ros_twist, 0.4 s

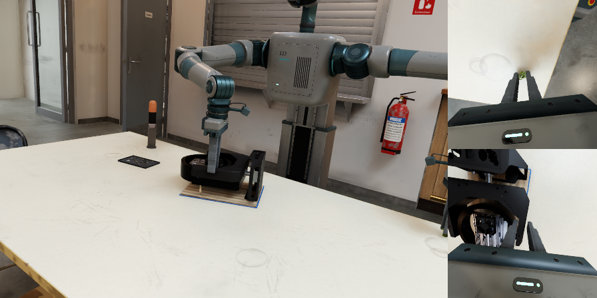R 662 21 116, -2 -4 -100, 92 40 -3, 26. L 347 671 26, 0 0 -100, -95 -32 0, 20. Base. Camera 1547 690 475, -79 -56 -26, -60 80 8

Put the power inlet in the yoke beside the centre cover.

right_twist: {linear: {x: 0.023, y: -0.016, z: 0.092}, angular: {x: 0.00, y: 0.00, z: -0.02}}
right_gripper: {position: 0.026}
left_twist: {linear: {x: 0.013, y: -0.028, z: 0.096}, angular: {x: -0.01, y: -0.02, z: -0.09}}
left_gripper: {position: 0.000}
cmd_vel: {linear: {x: 0.000, y: 0.000}, angular: {z: 0.000}}
